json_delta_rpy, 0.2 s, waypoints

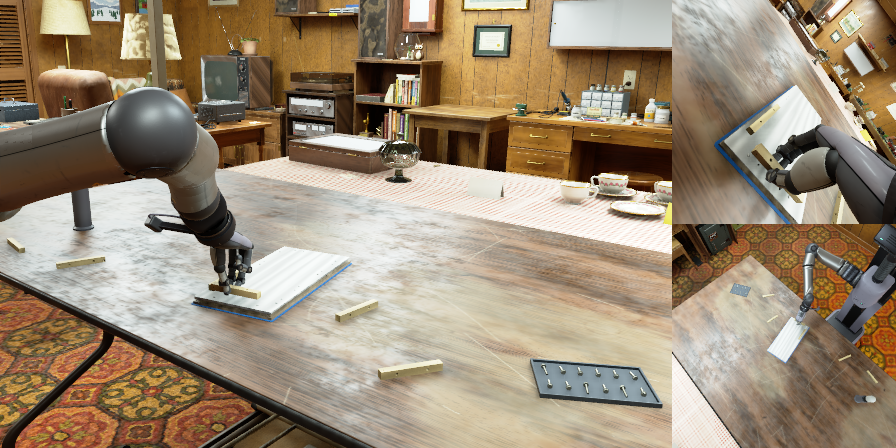R 462 -199 41, 0 0 -100, 97 23 0, 6, tips 12 29 105, 20 48 105, 6 48 105, -8 36 47. Base. Camera -221 -957 438, 76 59 -27, 62 -79 1

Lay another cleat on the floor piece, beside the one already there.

{"arm": {"position": {"x": -1.2, "y": -0.7, "z": -7.6}, "rotation": {"roll": 0.1, "pitch": 0.0, "yaw": 0.5}, "grip": 0.00, "thumb": {"thumb_x": 1.2, "thumb_y": 11.6, "thumb_z": -4.3}, "index": {"index_x": -1.4, "index_y": -5.7, "index_z": -2.5}, "middle": {"middle_x": -0.7, "middle_y": -6.3, "middle_z": -2.6}, "ring": {"ring_x": 0.0, "ring_y": 0.0, "ring_z": -0.1}}}
